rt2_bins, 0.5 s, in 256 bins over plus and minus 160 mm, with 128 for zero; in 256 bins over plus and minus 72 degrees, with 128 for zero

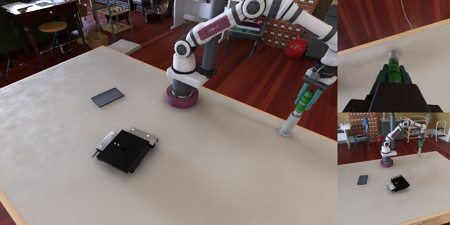R -77 503 170, 0 1 -100, 36 93 1, 31. Camera 693 424 652, -59 -43 -68, -60 80 1

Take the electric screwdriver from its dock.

0 127 129 199 128 128 128 255
